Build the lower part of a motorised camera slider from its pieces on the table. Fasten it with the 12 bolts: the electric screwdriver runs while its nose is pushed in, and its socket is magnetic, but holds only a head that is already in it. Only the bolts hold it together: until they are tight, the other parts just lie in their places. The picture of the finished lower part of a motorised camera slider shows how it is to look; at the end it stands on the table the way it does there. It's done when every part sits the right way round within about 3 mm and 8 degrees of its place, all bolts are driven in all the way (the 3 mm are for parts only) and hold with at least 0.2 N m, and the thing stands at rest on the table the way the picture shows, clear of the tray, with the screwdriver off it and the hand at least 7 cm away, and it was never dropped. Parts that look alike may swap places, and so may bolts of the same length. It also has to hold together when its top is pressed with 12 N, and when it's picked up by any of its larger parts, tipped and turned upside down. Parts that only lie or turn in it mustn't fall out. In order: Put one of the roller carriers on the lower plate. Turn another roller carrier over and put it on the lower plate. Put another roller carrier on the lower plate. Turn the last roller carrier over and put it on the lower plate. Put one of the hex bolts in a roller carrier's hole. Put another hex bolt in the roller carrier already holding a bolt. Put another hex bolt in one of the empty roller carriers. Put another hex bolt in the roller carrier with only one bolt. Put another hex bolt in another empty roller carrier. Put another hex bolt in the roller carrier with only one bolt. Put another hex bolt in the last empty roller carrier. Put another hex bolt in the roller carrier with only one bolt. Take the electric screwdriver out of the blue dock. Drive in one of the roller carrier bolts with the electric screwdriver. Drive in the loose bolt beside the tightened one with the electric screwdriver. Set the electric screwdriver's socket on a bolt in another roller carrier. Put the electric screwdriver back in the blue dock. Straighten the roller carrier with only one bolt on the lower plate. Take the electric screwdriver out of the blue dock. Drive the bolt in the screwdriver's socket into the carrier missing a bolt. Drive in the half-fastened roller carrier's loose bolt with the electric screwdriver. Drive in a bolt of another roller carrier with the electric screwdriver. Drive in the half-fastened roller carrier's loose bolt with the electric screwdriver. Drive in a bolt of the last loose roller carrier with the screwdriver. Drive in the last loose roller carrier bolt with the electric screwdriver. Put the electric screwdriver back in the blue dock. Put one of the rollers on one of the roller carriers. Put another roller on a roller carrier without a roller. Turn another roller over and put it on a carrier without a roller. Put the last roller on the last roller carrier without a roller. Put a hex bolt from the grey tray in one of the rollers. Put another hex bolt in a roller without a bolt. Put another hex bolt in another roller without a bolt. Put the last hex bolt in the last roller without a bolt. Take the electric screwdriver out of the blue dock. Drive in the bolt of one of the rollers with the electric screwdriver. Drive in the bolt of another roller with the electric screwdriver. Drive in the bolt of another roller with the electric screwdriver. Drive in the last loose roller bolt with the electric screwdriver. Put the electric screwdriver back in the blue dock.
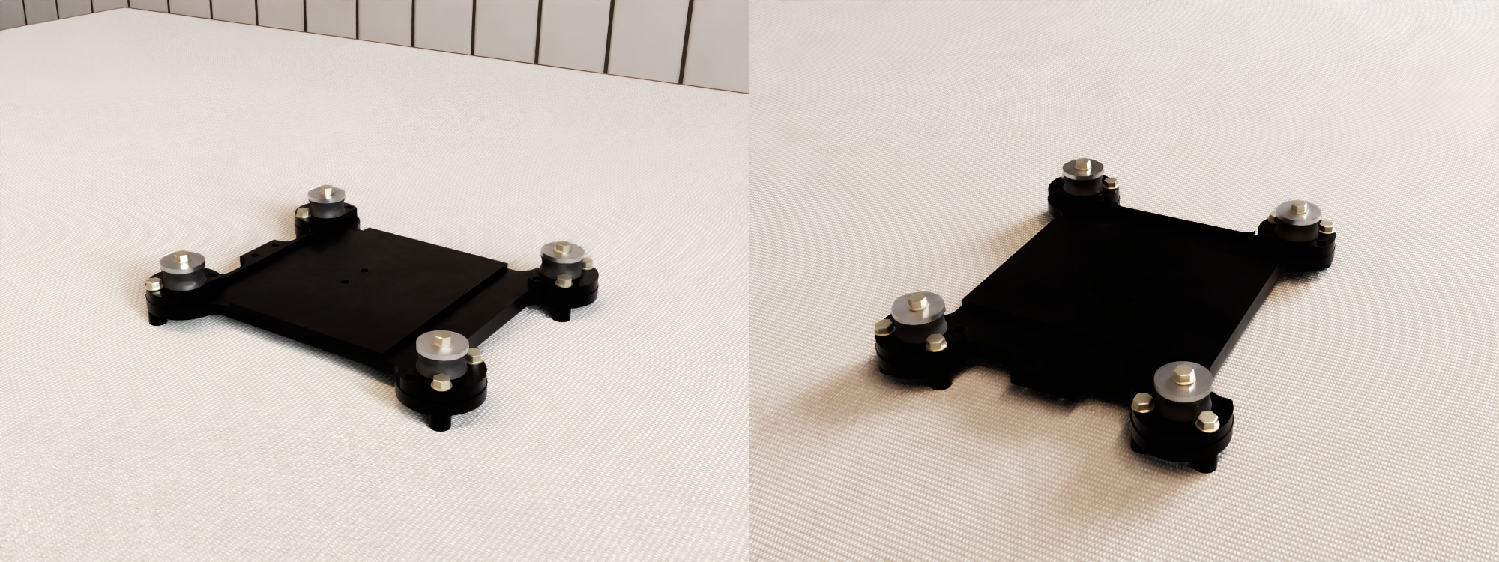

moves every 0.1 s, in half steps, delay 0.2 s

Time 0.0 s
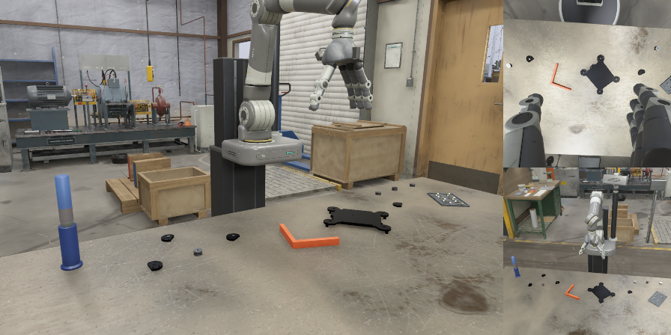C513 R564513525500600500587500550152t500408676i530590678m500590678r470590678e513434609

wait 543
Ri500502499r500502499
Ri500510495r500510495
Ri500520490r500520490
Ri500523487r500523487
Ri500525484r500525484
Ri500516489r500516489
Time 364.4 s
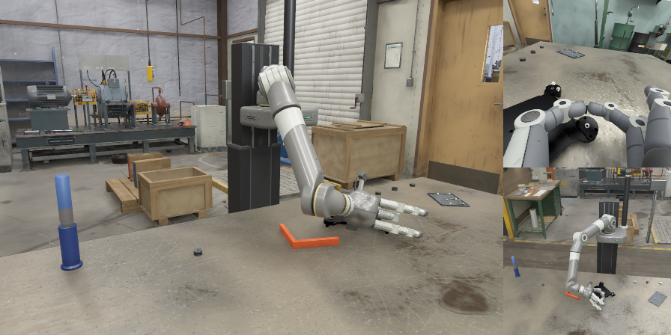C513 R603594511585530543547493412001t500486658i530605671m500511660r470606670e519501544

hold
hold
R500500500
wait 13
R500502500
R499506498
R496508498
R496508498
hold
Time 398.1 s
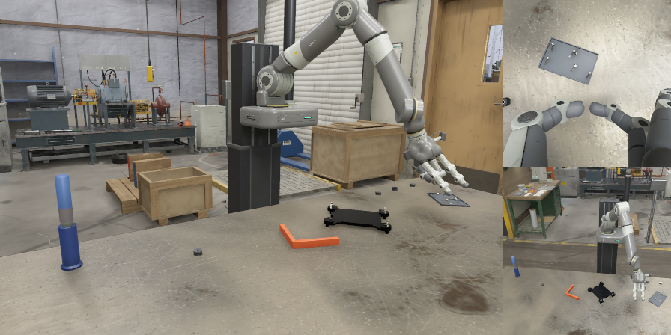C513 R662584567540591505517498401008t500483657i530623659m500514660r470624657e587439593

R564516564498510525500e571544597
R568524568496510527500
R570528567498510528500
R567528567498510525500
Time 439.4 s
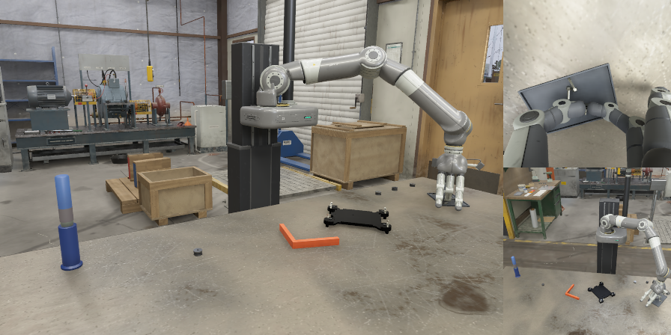C513 R682605578498600495456495410002t500485658i530614666m500511660r470616664e619479630

hold
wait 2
Rr500499501
hold
R500496500i500499500m500498499
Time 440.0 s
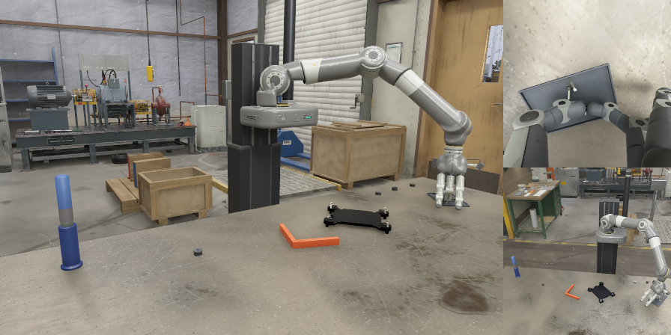C513 R683605578498600495456495410002t500485658i530619662m500511660r470615665e619479630

R500482500t500502499i500498501m500497498r500497502
R495466497499498498500i500497502r500496503
R475450489496494493500i500492505r500495503
R454442479495488488500r500495503
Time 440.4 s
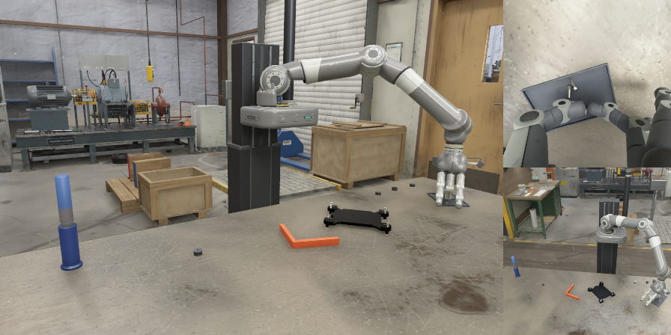C513 R682602578498600495456495410002t500485658i530617663m500510660r470613666e619478630

R434440469494482484500i500492505
R422444461492478481500i500494504r500497502
R417448460493476480500r500497502
R419452463495478478500
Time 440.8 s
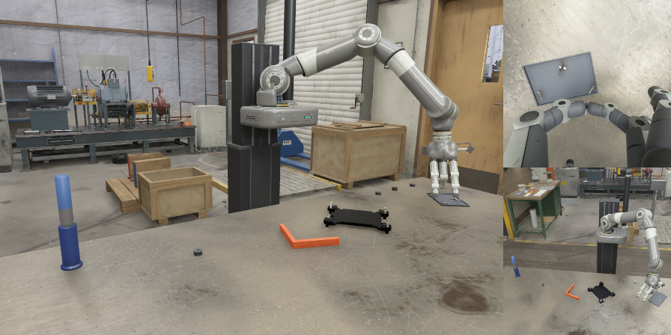C513 R671590572510599491466495406002t500485658i530609669m500510660r470608669e613458630

R430464467496482483500e426426431
R443476472498484486500e437450438
R449482477498484486500e433460431
R454486476498486488500t500503499e434468428
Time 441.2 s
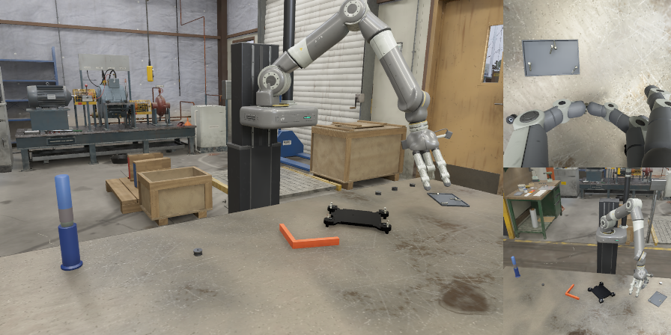C513 R654580564528596490482495402002t500485658i530605671m500510660r470606671e593434612

R459490480499490490500e440480433
R466494484501492489500e440488435
R467496486501490489500
R466494482499490490500e431496430
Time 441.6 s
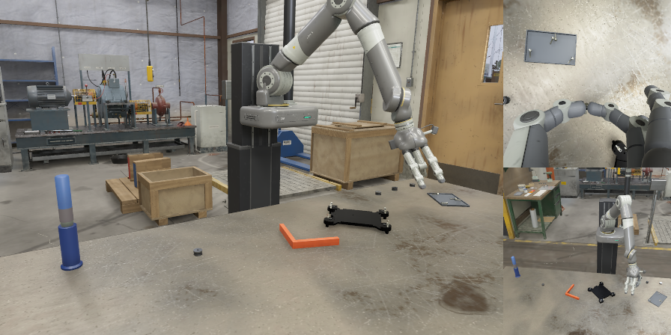C513 R645577560537593491491494401002t500486658i530605671m500511660r470606671e579429597

R466494482501490492500
R469498485501490492500e423508431
R467500483502490490500e415516428
R466500482501490489500e416518435
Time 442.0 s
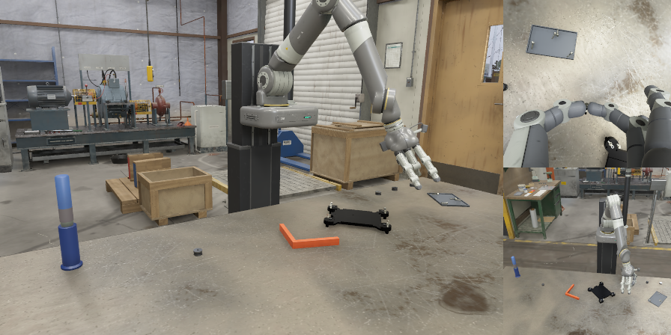C513 R638576557543590494498494400002t500486658i530605671m500511660r470606671e563429583

R467500486501490489500
R469500485501490489500e429518456
R461500478501490489500e439514468
R439502468503482482500e433514470
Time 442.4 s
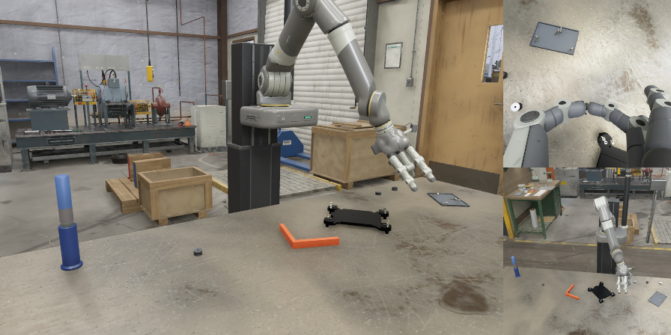C513 R631576553551586497505494400002t500486658i530605671m500511660r470606671e546433571

R416502456505474475500
R403502451505472472500
R402504452507472471500
R407508455508472472500
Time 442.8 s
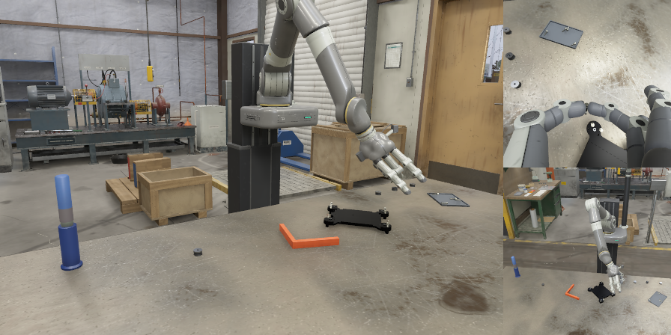C513 R614576545564577508521493402001t500486658i530605671m500511660r470606671e529437564

R410512456509474477500e443556464
R415516459510476478500
R424520462512476480500
R428524464511478483500
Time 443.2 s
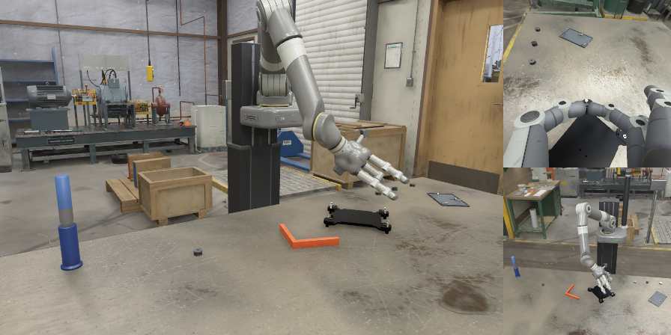C513 R597577536573564523536493407001t500486658i530605671m500511660r470606671e517445559

R433526467510480484500
R441528471508482485500
R444530471510484487500m500497499
R450530474511484488500
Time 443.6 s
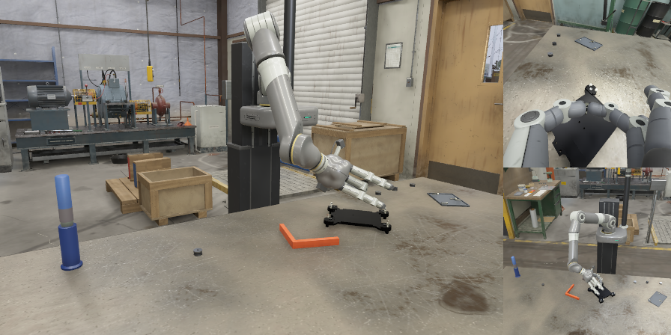C513 R581582528576550541551493414001t500486658i530605671m500511660r470606671e506465550

R454528476509486489500
R457528476507486489500m500496499
R457528476508486488500
R457530476509486489500
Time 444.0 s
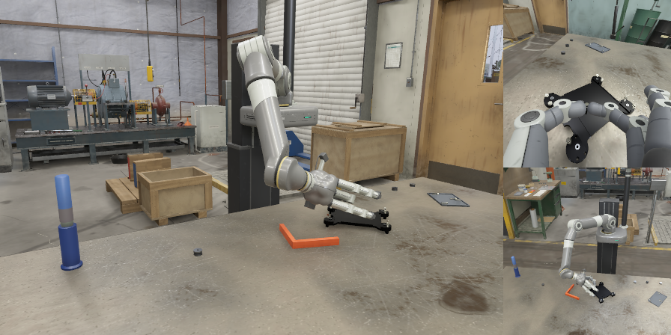C513 R570588523575540553560493420001t500486658i530605671m500511660r470606671e502483547

R458528478508486491500
R469520485508490494500
R481514490506494495500
R493506495
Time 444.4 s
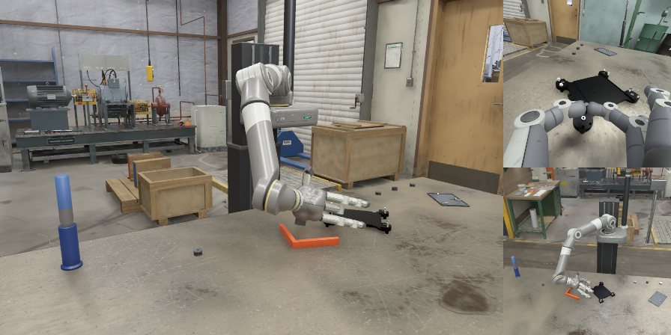C513 R561593519572532561566493425001t500486658i530605671m500510661r470606671e502499546

hold
hold
R500500500
hold
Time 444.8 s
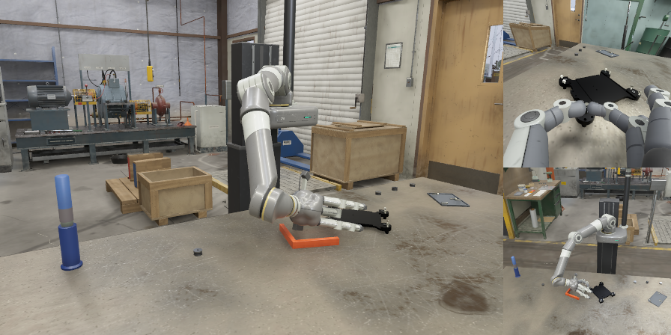C513 R559594518572529563567493426001t500486658i530605671m500510661r470606671e503506546

hold
hold
hold
hold
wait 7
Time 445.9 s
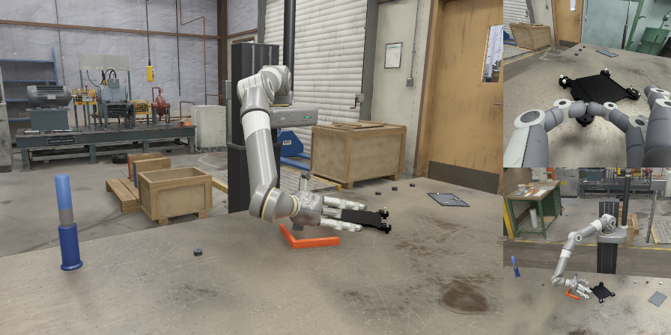C513 R559594518572529563567493426001t500486658i530605671m500510661r470606671e503506546

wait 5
Rt500503498m500496498
R499504498
R496508495
R495508497
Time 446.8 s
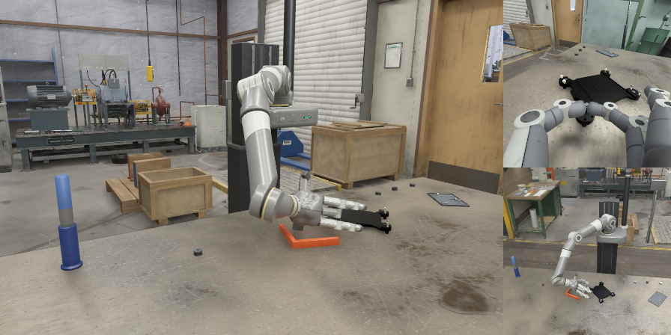C513 R559594518572529563567493426001t500486658i530605671m500510661r470606671e503507546

R496508498
hold
hold
hold
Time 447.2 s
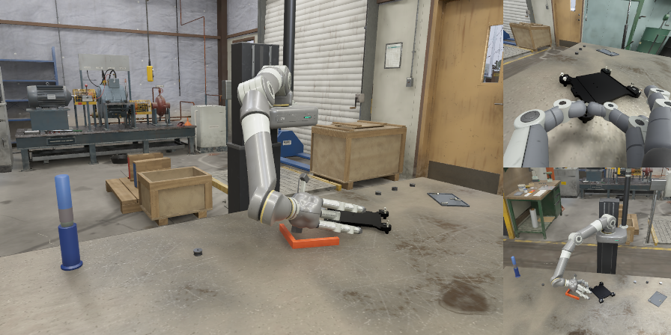C513 R558596517572529563567493427001t500486658i530605671m500510661r470606671e504509546

hold
hold
hold
hold
hold
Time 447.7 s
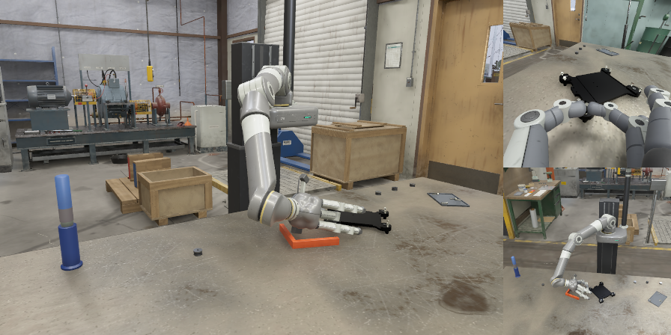C513 R558596517572529563567493426001t500486658i530605671m500510661r470606671e504509546

hold
hold
Rm500495497
hold
R500504500
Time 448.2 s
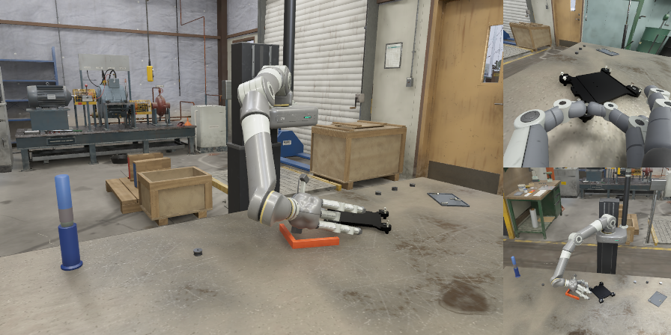C513 R558596517572529563567493426001t500486658i530605671m500510661r470606671e504509546

R500510500
R500510500
hold
Rt500502499
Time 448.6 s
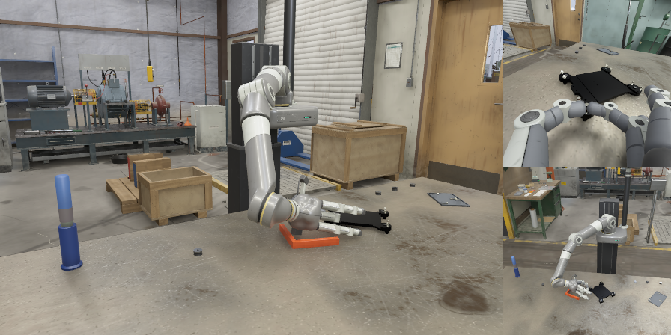C513 R558597517572529563568493427001t500486658i530605671m500510661r470606671e504511547

hold
hold
Rt500502499
Ri500501500r500500499
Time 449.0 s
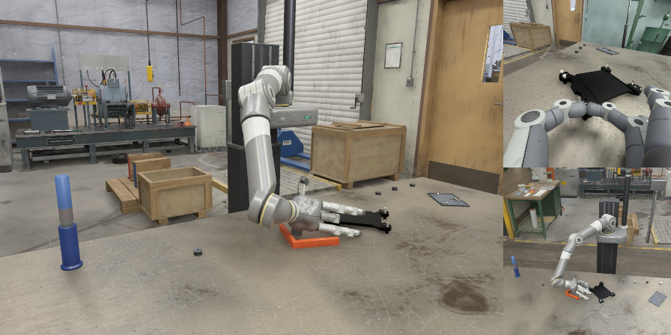C513 R558598517572529563567493427000t500487657i530605671m500507659r470606671e504511547

Rt500499500i500507496m500502500r500506496
Rt500495500i500515490m500507501r500515490
Rt500493501i500514489m500510502r500518487
Ri500511491r500513490
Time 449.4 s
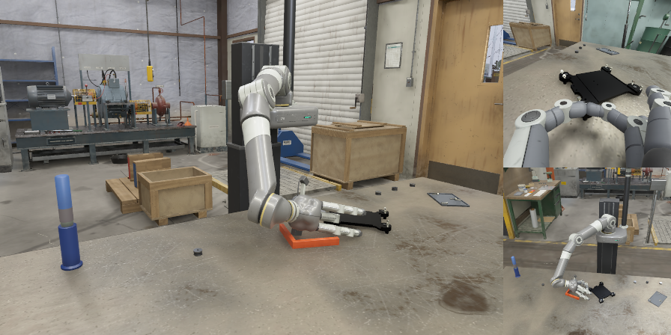C513 R558598517572529563567493427000t500487657i530612667m500509659r470611667e504511547

Ri500505495r500507494
Ri500508493
hold
Ri500505496
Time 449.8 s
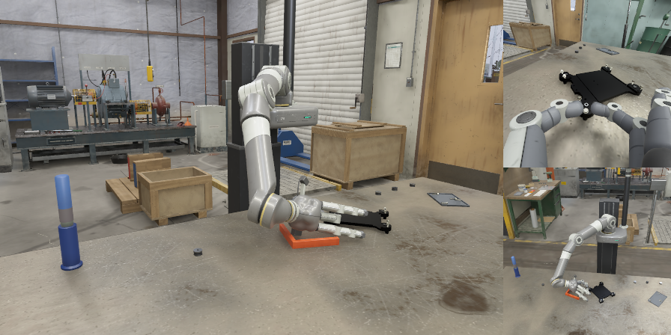C513 R558598517572529563567493426012t500481658i530619662m500516660r470625657e504511547

Ri500502498
hold
hold
hold
hold
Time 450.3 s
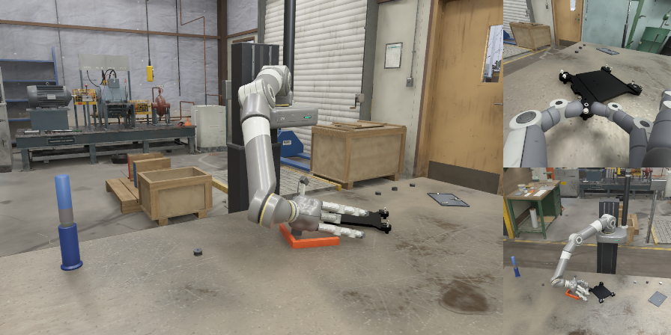C513 R558598517572529563567493426012t500481658i530625657m500517660r470625657e504511547

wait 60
R500490500
R500476500
R500464500492494506500
R503456500483488517500
R504458499475482526500
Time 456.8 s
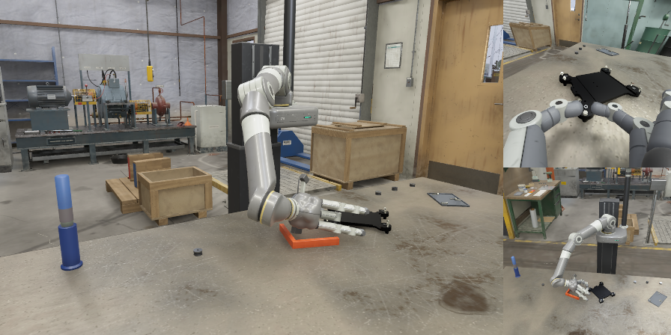C513 R558594517571530563568493427012t500481658i530625657m500517660r470625657e503504546

R503468500470478530500
R504472499466476531500
R504474502463476531500
R505474503461476528500
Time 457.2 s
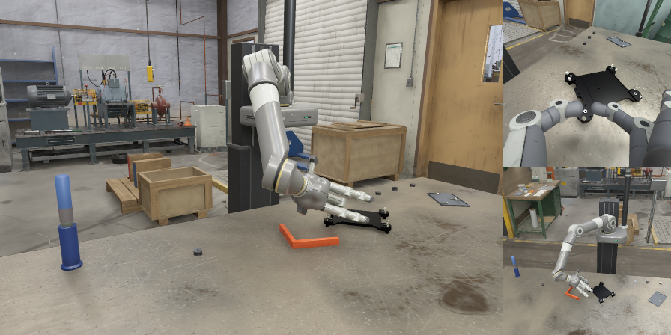C513 R559587517554555564579495438012t500481658i530625657m500517660r470625657e511479546

R504476502461476525500
R504476502461476525500
R505476503460476524500
R504476505457476521500
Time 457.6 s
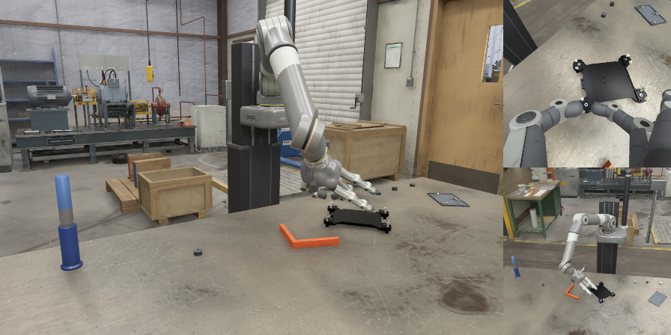C513 R559583517532578553588496453012t500481658i530625657m500517660r470625657e518461550

R501478504456474519500
R501478504456474516500
R502478506456476513500
R502482506464480510500
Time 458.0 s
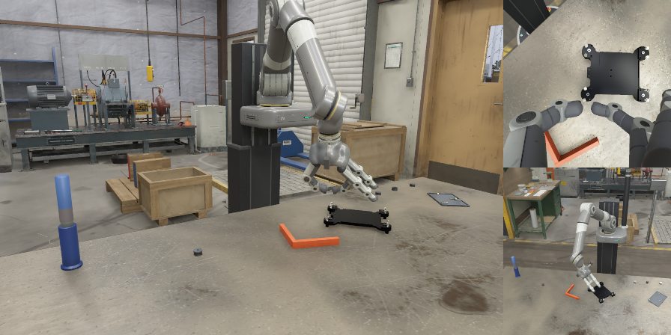C513 R559578517508597525596499473012t500481658i530625657m500517660r470625657e530436565

R503488503474486506500
R500494500485492504500
hold
hold
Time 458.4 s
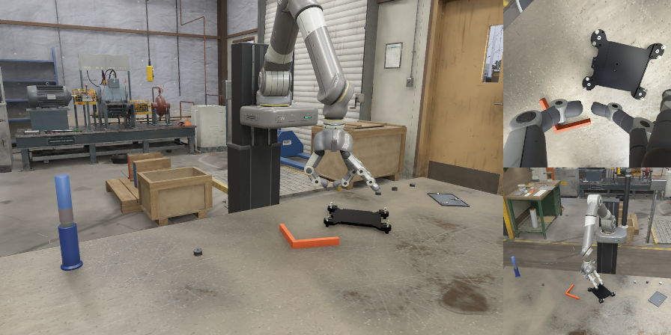C513 R559575518500600501599500486012t500481658i530625657m500517660r470625657e536427573

hold
hold
B500500502
R504500502500498500500 B499500506
R514500504500496500500 B498500513
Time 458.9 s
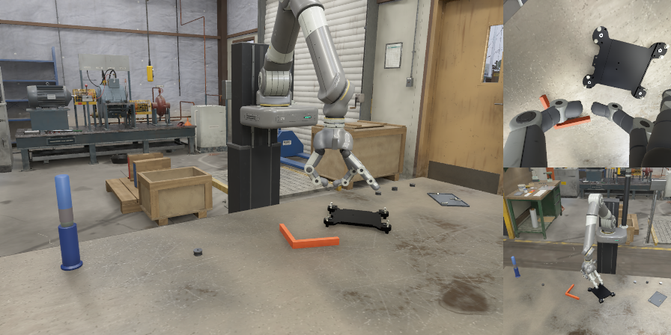C513 R559574518500600500599501487012t500481658i530625657m500517660r470625657e536427574

R522500508500496500500 B497500520
R527500511500494500500 B497500527
R526500512500494500500 B496500533
R526500512500494500500 B495500539
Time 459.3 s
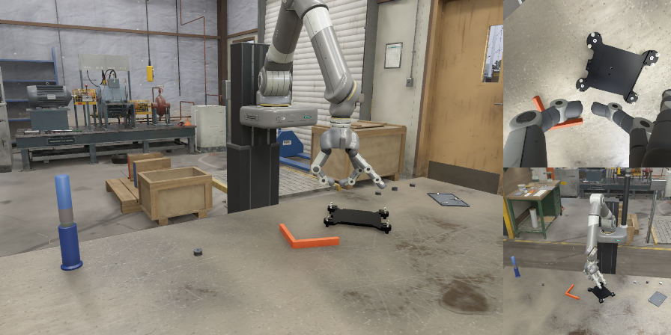C513 R569574522500600501600500495012t500481658i530625657m500517660r470625657e542427576

R524498513500494500500 B494500545
R524498513500496500500 B493500551
R522500513500496500500 B492500556
R520500514500494500500 B491500561
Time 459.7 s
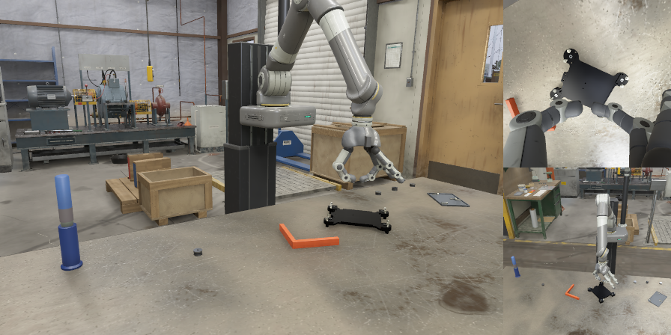C513 R586574533500600501600500510012t500481658i530625657m500517660r470625657e550427581

R517500514 B491500565
R514500514499496498500 B491499569
R514500514499496498500 B490499573
R512498514500496500500 B490499575
